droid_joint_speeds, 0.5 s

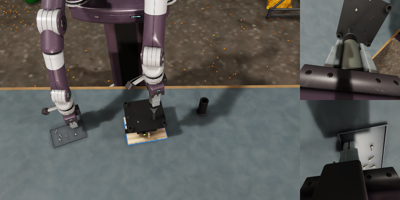R joints 5 66 41 52 0 21 -116, 473 -221 15, 0 0 -100, 94 35 0, 2. L joints -7 52 -2 92 -2 39 116, 517 138 258, -2 2 -100, -95 -30 1, 36. Torso joints 833. Base. Camera 1145 117 1101, -59 1 -81, 2 100 -1

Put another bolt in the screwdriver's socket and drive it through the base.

[0.01, -0.23, 0.06, 0.16, 0.15, 0.00, 0.08, 1.00, 0.00, 0.00, 0.00, 0.00, 0.00, 0.00, 0.00, 0.72, 0.000, 0.000, 0.000, 0.000]
